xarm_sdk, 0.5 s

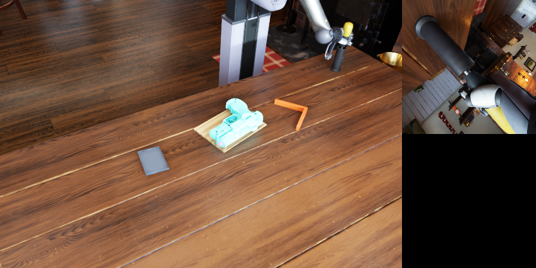R 498 129 149, 56 80 -21, -83 53 -18, 0, tips 31 50 88, 16 28 67, 5 26 65, -7 22 61. Base. Camera 1383 -1192 884, -64 39 -67, 51 86 1
arm.set_servo_cartesian([497.8, 128.9, 148.5, -139.6, 74.3, -83.5])
arm.set_gripper_position(0)
arm.move_thumb(31.0, 50.2, 88.0)
arm.move_index(16.2, 27.7, 67.4)
arm.move_middle(4.5, 25.5, 65.0)
arm.move_ring(-7.0, 21.7, 61.1)
base.move(0.0, 0.0, 0.0)

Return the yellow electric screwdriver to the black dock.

arm.set_servo_cartesian([497.1, 127.6, 140.9, -141.4, 74.6, -85.6])
arm.move_thumb(29.2, 61.3, 81.8)
arm.move_index(17.2, 35.7, 42.4)
arm.move_middle(5.7, 35.7, 41.2)
arm.move_ring(-8.2, 36.6, 43.0)
base.move(-0.1, 0.1, 0.0)
